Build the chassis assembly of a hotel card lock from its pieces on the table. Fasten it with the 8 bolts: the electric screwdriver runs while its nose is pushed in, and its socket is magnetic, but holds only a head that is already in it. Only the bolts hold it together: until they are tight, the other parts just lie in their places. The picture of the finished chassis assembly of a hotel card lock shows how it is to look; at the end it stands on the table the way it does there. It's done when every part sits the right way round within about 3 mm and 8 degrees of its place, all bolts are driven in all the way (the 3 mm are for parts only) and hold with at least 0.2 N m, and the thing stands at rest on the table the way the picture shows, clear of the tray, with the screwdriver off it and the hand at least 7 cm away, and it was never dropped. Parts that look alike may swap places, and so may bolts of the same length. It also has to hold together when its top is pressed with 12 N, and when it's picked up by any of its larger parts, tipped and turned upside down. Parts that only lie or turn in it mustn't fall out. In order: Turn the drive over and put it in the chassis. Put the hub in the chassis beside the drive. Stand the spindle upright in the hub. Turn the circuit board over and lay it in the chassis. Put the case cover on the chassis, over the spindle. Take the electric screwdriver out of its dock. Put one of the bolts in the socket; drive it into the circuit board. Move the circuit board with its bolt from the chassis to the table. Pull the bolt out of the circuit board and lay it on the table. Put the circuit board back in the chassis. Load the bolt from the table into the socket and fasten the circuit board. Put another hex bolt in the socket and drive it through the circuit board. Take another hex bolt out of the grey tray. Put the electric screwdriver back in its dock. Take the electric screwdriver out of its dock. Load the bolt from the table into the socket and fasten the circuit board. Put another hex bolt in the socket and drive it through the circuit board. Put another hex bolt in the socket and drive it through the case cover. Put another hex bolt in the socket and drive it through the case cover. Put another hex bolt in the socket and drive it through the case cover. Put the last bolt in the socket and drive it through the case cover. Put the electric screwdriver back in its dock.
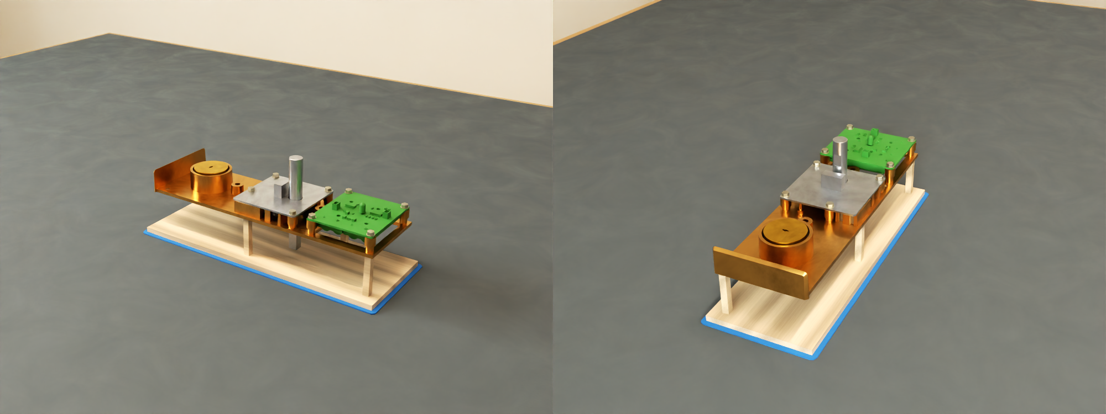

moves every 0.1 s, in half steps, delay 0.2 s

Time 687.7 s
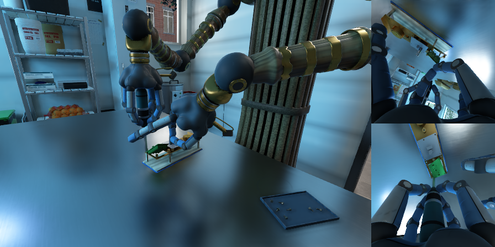C518 R464542389500600501469501405026t500478676i523501675m500524676r477500676e492492488 L489554380450571549537569438000t500513673i631500668m500499668r369500668e624476343

L487516515
L492510512e480502504
L496506509
L497502505
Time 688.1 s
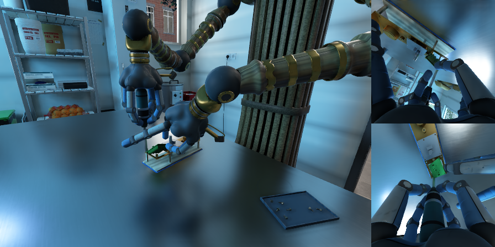C518 R464542389500600501469501405026t500478676i523501675m500524676r477500676e492492488 L485559384449571549537569438018t500519678i645500658m500481679r355500658e620478345

Lt500501501r498500498
hold
hold
hold
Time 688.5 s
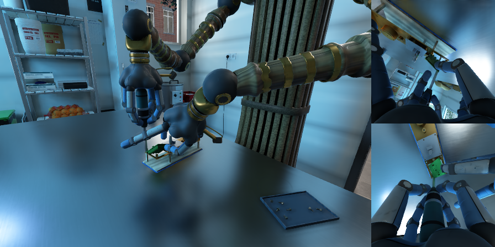C518 R464542389500600501469501405026t500478676i523501675m500524676r477500676e492492488 L484560384449571549537569438020t500520679i646500658m500480679r356500659e620478345

hold
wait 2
Ri468501478
hold
hold
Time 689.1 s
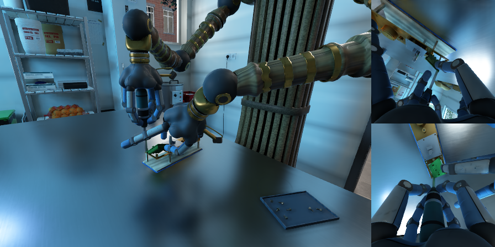C518 R464542389500600501469501405026t500478676i523501675m500524676r477500676e492492488 L484560384449571549537569438020t500520679i646500658m500480679r356500659e620478345

hold
hold
hold
hold
hold
